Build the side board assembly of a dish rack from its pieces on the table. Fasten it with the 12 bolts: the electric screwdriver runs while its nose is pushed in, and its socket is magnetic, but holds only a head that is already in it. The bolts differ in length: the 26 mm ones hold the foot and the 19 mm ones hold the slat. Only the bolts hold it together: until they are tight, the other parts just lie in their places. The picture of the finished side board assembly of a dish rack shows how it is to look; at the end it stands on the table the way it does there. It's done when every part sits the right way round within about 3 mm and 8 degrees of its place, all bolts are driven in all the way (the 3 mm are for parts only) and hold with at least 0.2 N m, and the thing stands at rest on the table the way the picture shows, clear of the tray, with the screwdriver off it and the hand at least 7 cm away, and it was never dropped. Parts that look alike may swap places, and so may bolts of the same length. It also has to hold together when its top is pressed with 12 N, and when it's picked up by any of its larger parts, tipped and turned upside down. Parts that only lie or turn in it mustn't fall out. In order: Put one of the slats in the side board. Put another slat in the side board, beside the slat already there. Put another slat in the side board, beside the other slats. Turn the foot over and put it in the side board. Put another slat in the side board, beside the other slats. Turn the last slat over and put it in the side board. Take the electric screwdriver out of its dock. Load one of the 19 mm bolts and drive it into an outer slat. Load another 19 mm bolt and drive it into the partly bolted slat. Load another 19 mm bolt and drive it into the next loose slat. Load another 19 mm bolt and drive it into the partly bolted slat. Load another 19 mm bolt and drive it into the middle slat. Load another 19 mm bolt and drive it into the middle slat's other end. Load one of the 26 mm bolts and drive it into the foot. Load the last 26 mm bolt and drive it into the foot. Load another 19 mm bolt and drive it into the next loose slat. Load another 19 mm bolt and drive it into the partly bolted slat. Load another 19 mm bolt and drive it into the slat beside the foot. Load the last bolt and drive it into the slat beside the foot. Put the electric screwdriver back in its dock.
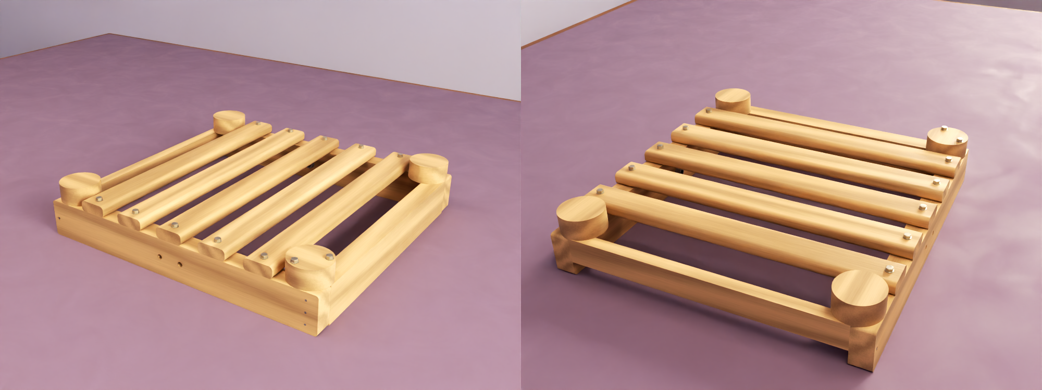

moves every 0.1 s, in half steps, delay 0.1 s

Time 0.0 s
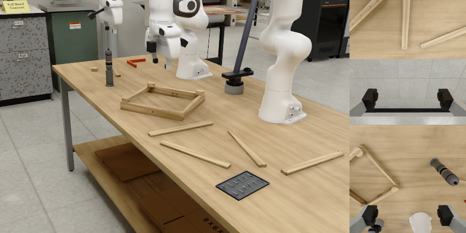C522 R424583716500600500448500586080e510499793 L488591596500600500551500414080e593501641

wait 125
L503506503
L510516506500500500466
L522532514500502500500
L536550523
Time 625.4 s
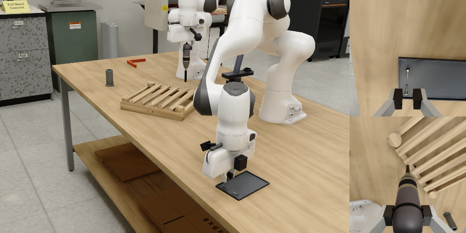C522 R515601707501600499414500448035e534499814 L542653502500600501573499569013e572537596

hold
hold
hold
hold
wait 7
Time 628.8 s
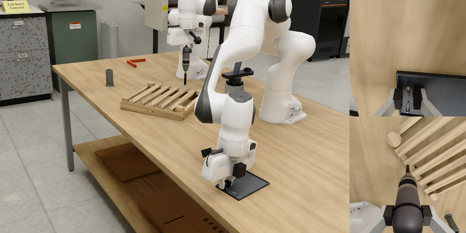C522 R515605708501600499414500448035e533498812 L541660503492599493575511566013e573539594

R500502500500484500500 L500502500
R500500500500470500500
R500500500500464500500
R500500500500464500500
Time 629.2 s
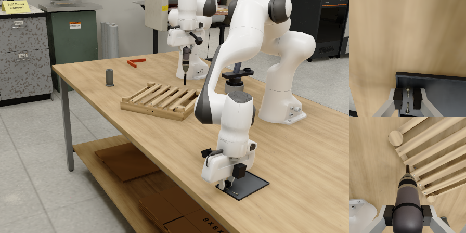C522 R515606708501600499421500439035e533498811 L541661503492599493575510566013e573539594

R500502500500464500500
R500502500500466500500
R500500500500478500500
R500498500
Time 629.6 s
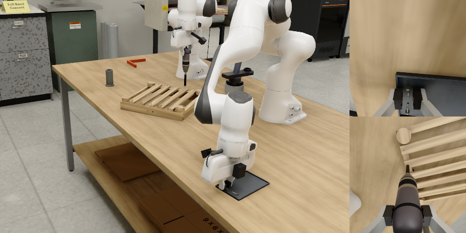C522 R515606708501600499440500420035e531498811 L541661503492599493575510566013e573539594

hold
hold
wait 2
R500498500500498500500
hold
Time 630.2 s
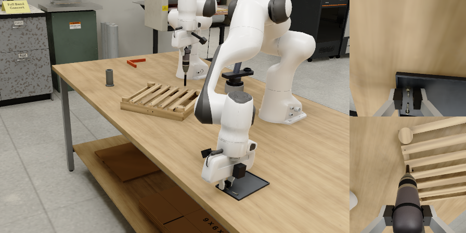C522 R515606708501600499443500418035e531498811 L541661503492599493575511566013e573539594

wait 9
L500502500
hold
hold
hold
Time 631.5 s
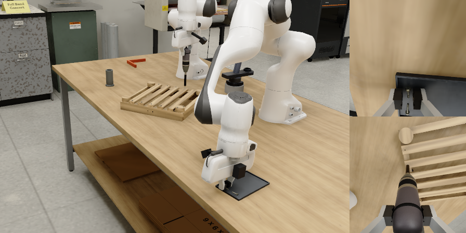C522 R515606708501600499443500418035e531498811 L541661503492599493575511566013e573539594

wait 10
L500500500500500500494
hold
hold
hold
hold
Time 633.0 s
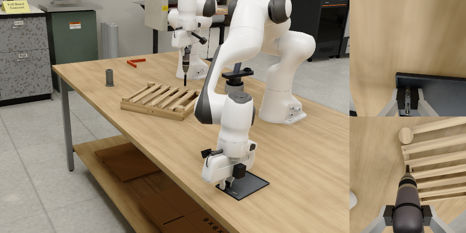C522 R515606708501600499443500418035e531498811 L541661503492599493575511566006e573539594

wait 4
L502500501
L505500504
L506500505
L506500505
hold
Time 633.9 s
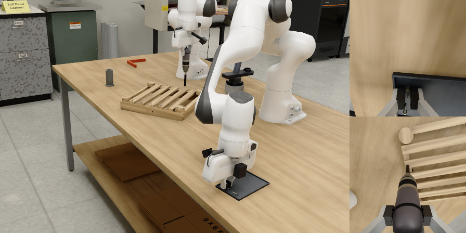C522 R515606708501600499443500418035e531498811 L542661504492599493575511566006e573538594

L502500501500500500507
hold
hold
hold
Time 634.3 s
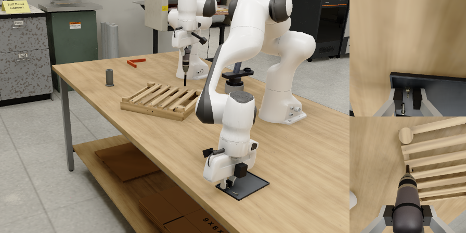C522 R515606708501600499443500418035e531498811 L542661504492599493575511566013e573538594

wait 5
L501500498503500497500
L501500496507500492500
L502500494509502489500
L505500494509500489500
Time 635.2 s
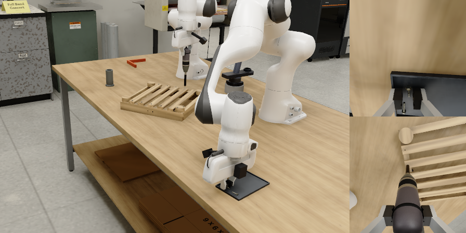C522 R515606708501600499443500418035e531498811 L543661504496600497575505565013e572539594

L507500495507500492500
L501502498504500495500
L502504501
hold
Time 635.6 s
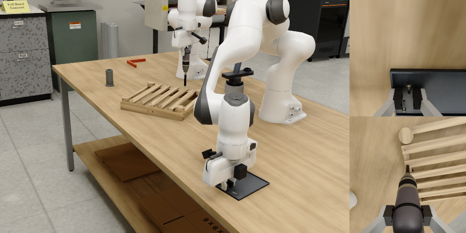C522 R515606708501600499443500418035e531498811 L543661503500600500576499566013e571541594

hold
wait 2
L498500499
hold
L500500500
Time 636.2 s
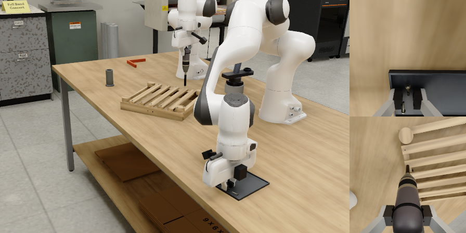C522 R515606708501600499443500418035e531498811 L543661503500600500575499566013e571541594

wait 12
L500502500
hold
hold
hold
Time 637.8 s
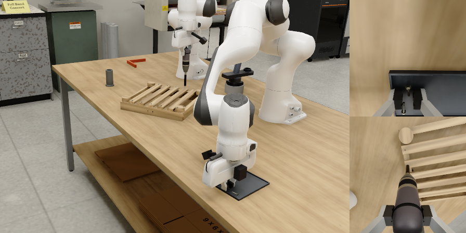C522 R515606708501600499443500418035e531498811 L543662503500600500575499566013e571541594

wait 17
R500500500
R500504500
R500506500
R500508500
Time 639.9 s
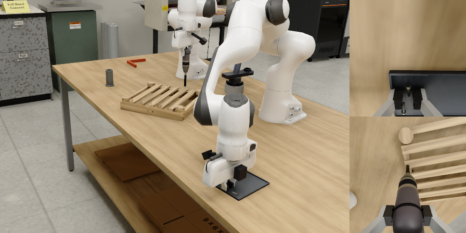C522 R515607708501600499443500418035e531498811 L543662503500600500575499566013e571541594

R500508500
R500510500
R500508500
R500510500
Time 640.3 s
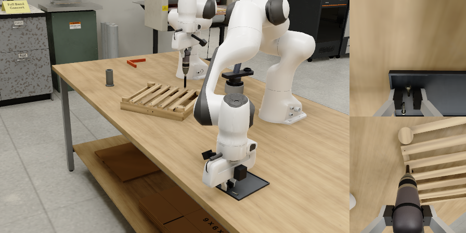C522 R515609708501600500443500418035e530498809 L543662503500600500575499566013e571541594

R500510500
hold
R500508503
hold
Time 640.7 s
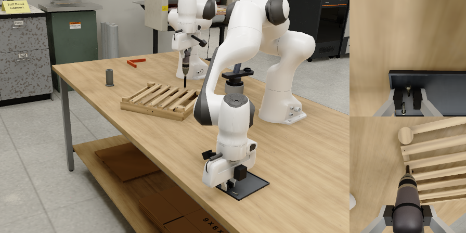C522 R515609707501600500443500418035e530498808 L543662503500600500575499566013e571541594

hold
hold
hold
R500508500
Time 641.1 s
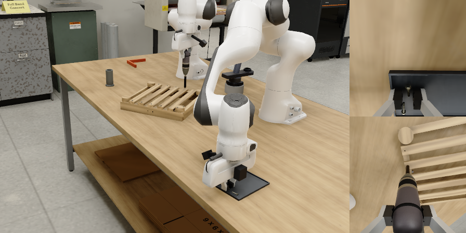C522 R515610708501600500443500418035e530498808 L543662503500600500575499566013e571541594

hold
hold
hold
hold
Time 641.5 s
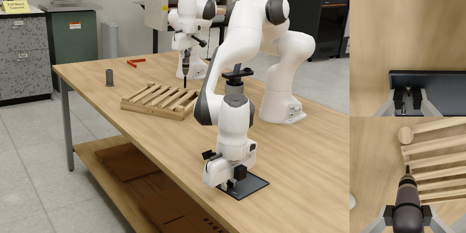C522 R515610707501600500443501418035e530498808 L543662503500600500575499566013e571541594

hold
hold
R500508500
hold
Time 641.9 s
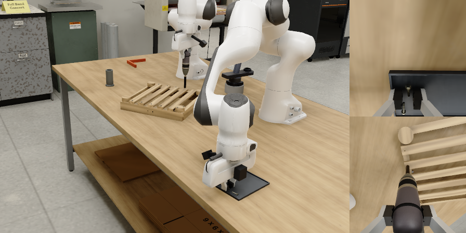C522 R515610707501600500443501418035e530498808 L543662503500600500575499566013e571541594

hold
R500506503
hold
R502508501
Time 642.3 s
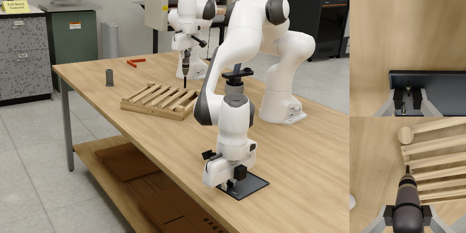C522 R515610708501600500443500418035e530498808 L543662503500600500575499566013e571541594

R500508500
hold
hold
hold
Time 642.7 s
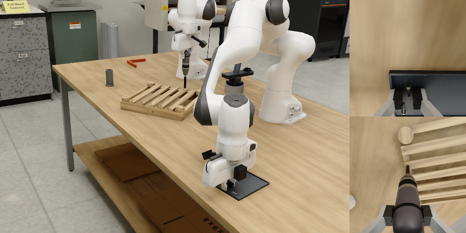C522 R515610707501600500443501418035e530498808 L543662503500600500575499566013e571541594

hold
hold
hold
hold
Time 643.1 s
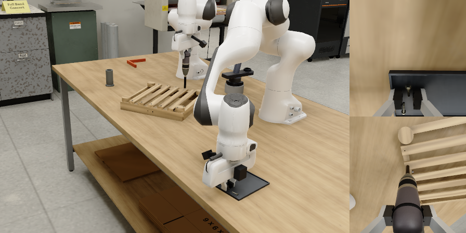C522 R515610707501600500443501418035e530498808 L543662503500600500575499566013e571541594

hold
hold
hold
hold
